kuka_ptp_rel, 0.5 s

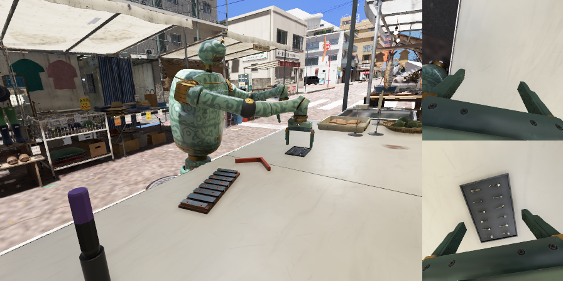R joints 84 -9 -65 42 94 -114 4, 615 17 44, 0 0 -100, -98 20 0, 109. L joints 49 67 -29 109 106 -114 -35, 504 412 103, 21 0 -98, 96 -18 20, 105. Torso joints 224. Base. Camera 702 -1169 374, -44 86 -25, 90 44 -5

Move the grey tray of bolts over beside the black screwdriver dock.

R: PTP_REL {A1 -1.99, A2 0.16, A3 -0.58, A4 -0.69, A5 -2.79, A6 3.66, A7 -2.49}
L: PTP_REL {A1 -0.06, A2 0.04, A3 0.04, A4 -0.01, A5 -0.01, A6 0.06, A7 -0.06}
